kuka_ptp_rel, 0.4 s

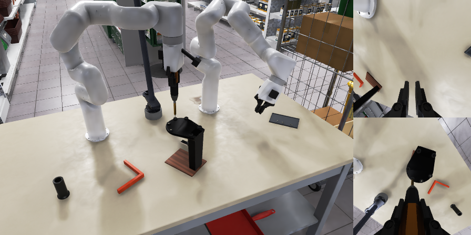R joints -60 11 116 94 -10 91 8, 362 4 392, 0 0 -100, 74 -67 0, 30. L joints 77 14 -120 142 33 69 -83, 336 476 123, -1 -45 -89, 34 84 -43, 12. Camera 1282 -328 856, -78 29 -55, 36 93 -3

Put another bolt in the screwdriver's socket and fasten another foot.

R: GRIP(20.4)
L: PTP_REL {A1 -2.39, A2 -9.13, A3 0.14, A4 0.43, A5 -16.73, A6 -19.71, A7 -23.14}
